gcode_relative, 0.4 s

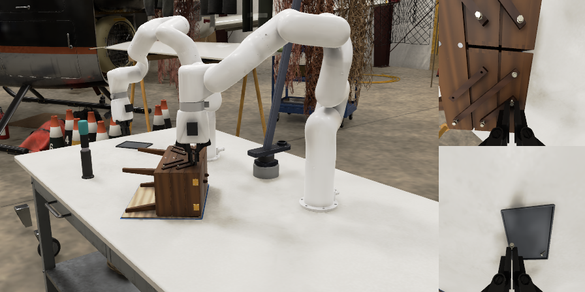R 250 -704 81, -3 22 -98, -90 -43 -7, 2. L 405 122 183, 0 0 -100, -83 56 0, 6. Camera 1191 1366 635, -56 -78 -27, -81 58 -2

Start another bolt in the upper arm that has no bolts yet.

T1 G91 G1 X0.0 Y0.1 Z0.0 A0.0 B0.0 C0.0 S0.0
T2 G91 G1 X3.3 Y-7.6 Z-0.9 A-0.3 B0.0 C-47.9 S0.1
